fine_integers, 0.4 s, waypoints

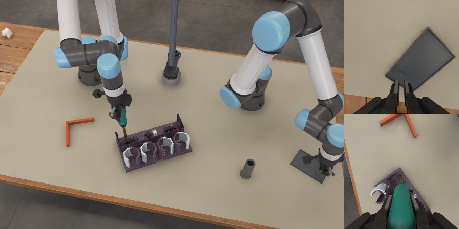R 425 -125 985, -1 2 -100, -100 9 1, 36. L 423 731 818, -5 18 -98, -98 -21 1, 10. Camera 1122 219 2011, -58 -11 -81, -19 98 0
42549,-12503,98532,-21193,23099,275,3573,42298,73070,81753,-23493,18965,2309,999

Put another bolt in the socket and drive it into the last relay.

42555,-12493,98532,-21214,23135,91,2632,42454,73315,80353,-23355,18890,2411,999
